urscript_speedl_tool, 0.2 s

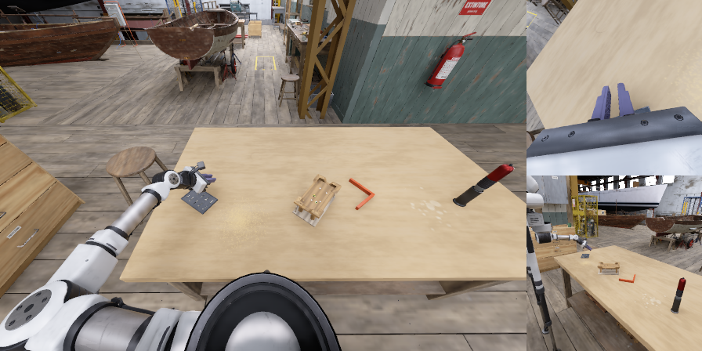R -232 575 536, 39 64 66, 73 22 -65, 14. Base. Head 0 46. Camera 678, 0 72 69, 100 0 0

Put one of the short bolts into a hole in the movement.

speedl(in_tool([-0.166, -0.147, -0.033, 0.09, 0.34, -0.58]), a=5)
rq_move(222)
set_base([0.000, 0.000, 0.00])
set_head([0.00, 0.00])
